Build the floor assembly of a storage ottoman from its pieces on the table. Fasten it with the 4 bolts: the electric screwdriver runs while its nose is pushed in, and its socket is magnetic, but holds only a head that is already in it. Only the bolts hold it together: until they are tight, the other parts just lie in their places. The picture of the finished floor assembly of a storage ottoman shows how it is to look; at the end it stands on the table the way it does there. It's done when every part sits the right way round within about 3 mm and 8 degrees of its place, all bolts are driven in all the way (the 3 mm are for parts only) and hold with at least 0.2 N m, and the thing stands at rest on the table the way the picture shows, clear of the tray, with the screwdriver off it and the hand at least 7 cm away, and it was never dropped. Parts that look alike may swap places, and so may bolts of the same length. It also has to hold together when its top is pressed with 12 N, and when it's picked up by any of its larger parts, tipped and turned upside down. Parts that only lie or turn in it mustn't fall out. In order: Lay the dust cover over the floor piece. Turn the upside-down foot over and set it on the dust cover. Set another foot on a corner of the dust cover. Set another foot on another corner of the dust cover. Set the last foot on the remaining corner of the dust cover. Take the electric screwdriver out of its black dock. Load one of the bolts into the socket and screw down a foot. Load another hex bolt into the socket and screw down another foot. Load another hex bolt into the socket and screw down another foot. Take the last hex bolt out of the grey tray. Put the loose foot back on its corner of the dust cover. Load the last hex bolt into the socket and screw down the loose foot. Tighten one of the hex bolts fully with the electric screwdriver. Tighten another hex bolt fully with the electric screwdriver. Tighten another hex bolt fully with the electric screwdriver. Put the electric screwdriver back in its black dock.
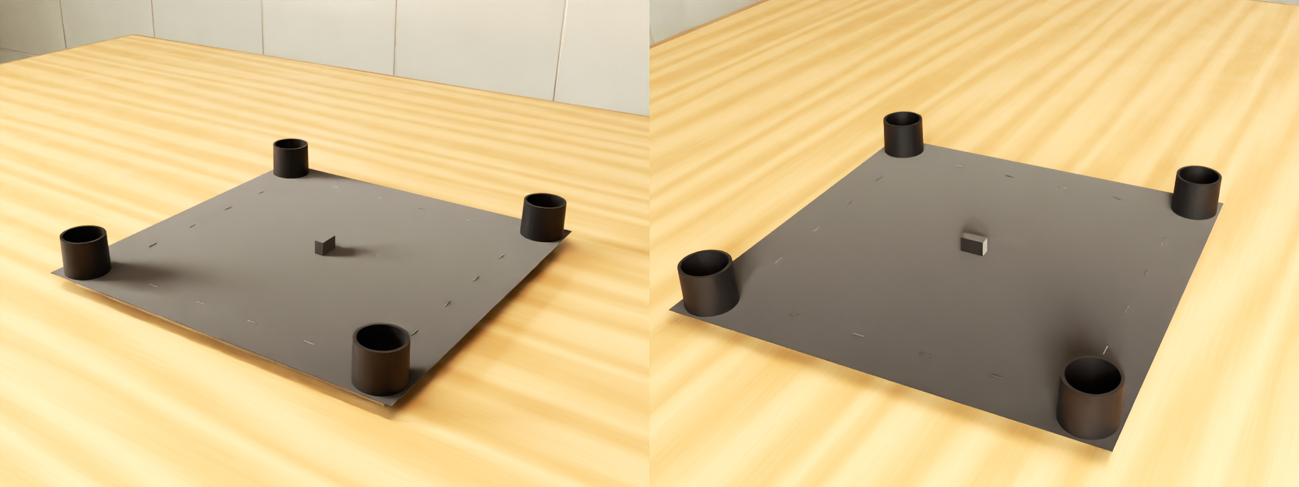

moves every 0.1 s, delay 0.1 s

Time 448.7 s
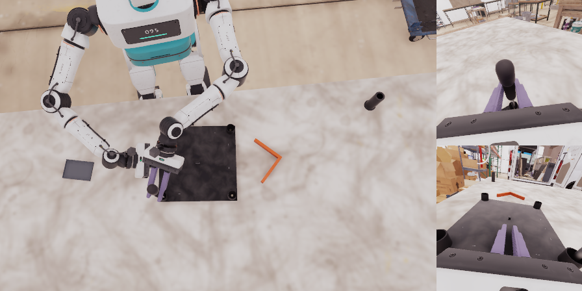C575 R458840324593536502502500400017e343804375 L439807285473556422406501534029e510776391

hold
L500500500
L500501500
hold
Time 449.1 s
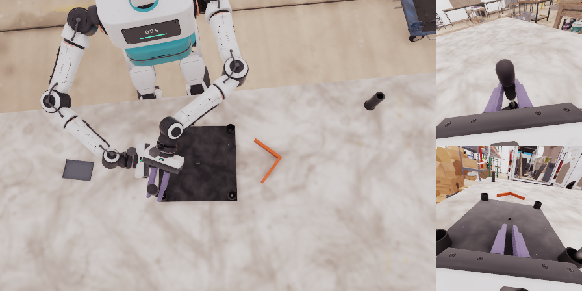C575 R458840324593536502502500400017e343804375 L439807285473556422406501534029e510776391

L500502501
L500502501
L500503500
L500504499
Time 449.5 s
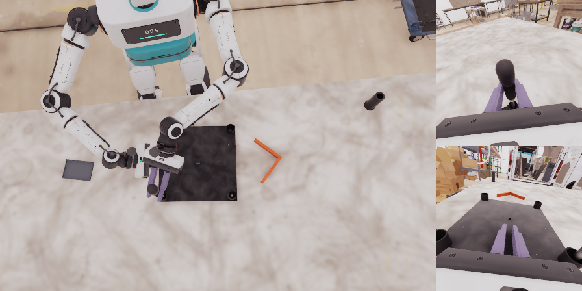C575 R458840324593536502502500400017e343804375 L438808285472556422406501534029e510776391

L500506500
L500509500
L500510499
hold
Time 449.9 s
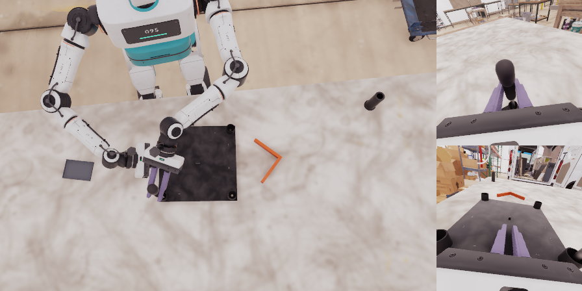C575 R458840324593537502502500400017e343804375 L438808285472555422406501534029e510777391

hold
hold
hold
hold
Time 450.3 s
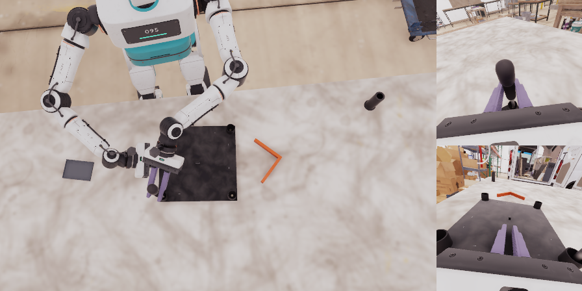C575 R458840324593537502502500400017e343804375 L438809285472556422406500534029e510777391

hold
hold
hold
L502507499
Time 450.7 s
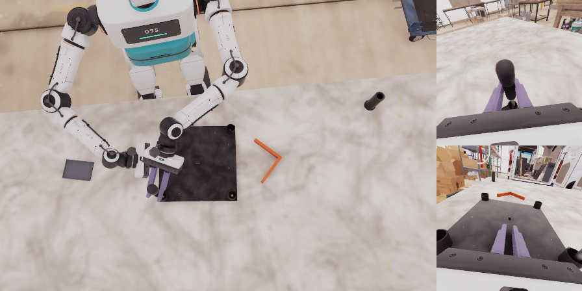C575 R458840324593537502502500400017e343804375 L438809285472556422406500534029e510777391

hold
hold
hold
L500505498500500501500
